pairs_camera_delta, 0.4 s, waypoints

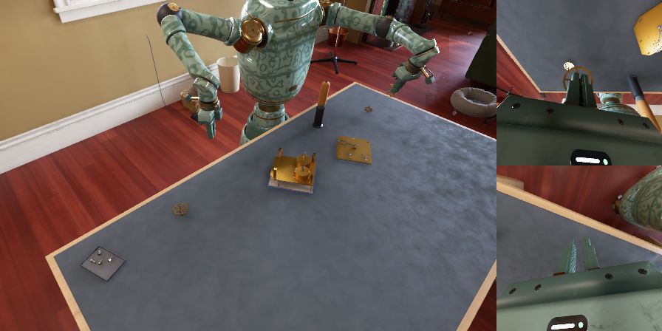R -141 -122 1186, 0 74 68, 23 -66 72, 14. L 637 -328 1340, -14 49 86, -91 28 -30, 3. Base. Camera 866, 0 -74 -68

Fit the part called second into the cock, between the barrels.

R: position x=+0 y=-1 z=+0 rotation rx=-0.3 ry=-0.5 rz=+0.0 | L: position x=-4 y=+0 z=-7 rotation rx=-0.7 ry=-0.1 rz=-0.4 grip=-3 | base forward=+0 left=+1 turn_left=+0.0
